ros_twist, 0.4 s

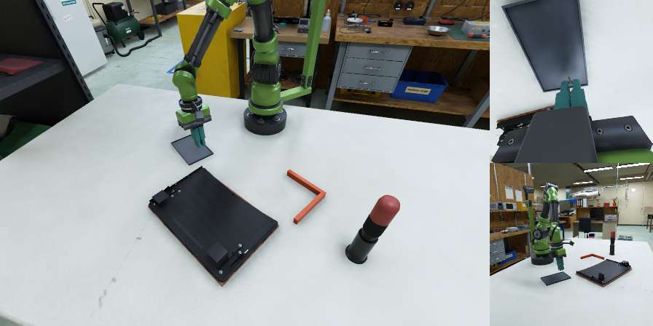R 49 -289 50, 12 0 -99, -14 99 -2, 6. Camera 678 -441 542, -65 33 -69, 47 88 -2

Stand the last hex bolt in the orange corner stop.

twist: {linear: {x: 0.206, y: 0.091, z: 0.050}, angular: {x: 0.08, y: -0.72, z: 0.56}}
gripper: {position: 0.006}
